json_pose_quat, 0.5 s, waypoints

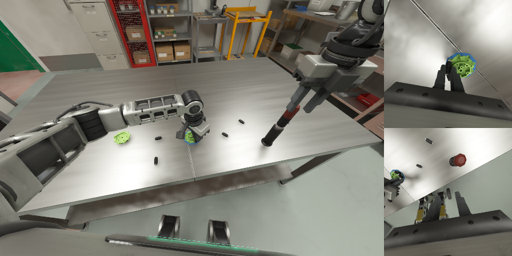R 405 -260 270, 0 0 -100, 0 -100 0, 34. L 451 14 33, 8 -11 -99, 67 75 -2, 12. Base. Head 5 50. Camera 116 7 497, 64 6 -77, 9 -100 0
{"right": {"position": [0.405, -0.260, 0.270], "rotation": [0.001, 1.000, 0.000, 0.000], "gripper": 0.034}, "left": {"position": [0.451, 0.014, 0.033], "rotation": [0.057, 0.355, 0.932, -0.035], "gripper": 0.012}, "base": [0.000, 0.000, 0.000], "head": [0.088, 0.874]}

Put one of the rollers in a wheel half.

{"right": {"position": [0.405, -0.259, 0.269]}, "left": {"position": [0.450, 0.015, 0.033], "rotation": [0.055, 0.356, 0.933, -0.030], "gripper": 0.027}}
